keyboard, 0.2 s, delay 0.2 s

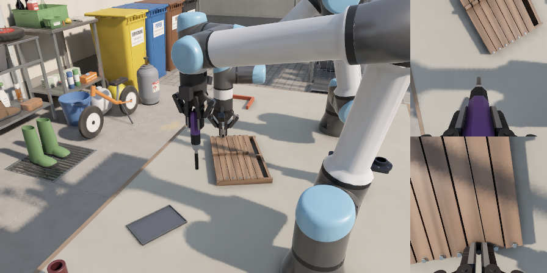R 63 643 1258, 1 100 -1, -99 1 13, 6. L -37 431 913, 0 100 0, 89 0 -46, 27. Camera 1454, -1 47 88, 100 2 0

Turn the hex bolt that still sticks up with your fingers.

R> x6 L> x10
